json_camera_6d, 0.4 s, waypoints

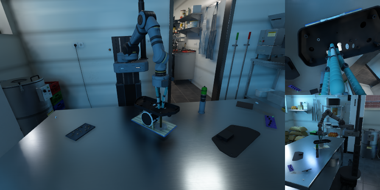R 113 68 862, 4 93 37, -96 -6 26, 15. Base. Camera 512, -5 -93 -37
{"arm": {"position": [0.113, 0.068, 0.862], "rotation": [-0.264, 0.371, -0.890, -0.963, -0.059, 0.261], "gripper": 0.015}, "base": [0.000, 0.000, 0.000]}

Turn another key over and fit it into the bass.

{"arm": {"position": [0.114, 0.067, 0.862], "rotation": [-0.264, 0.372, -0.890, -0.964, -0.062, 0.260], "gripper": 0.008}, "base": [0.000, 0.000, 0.000]}
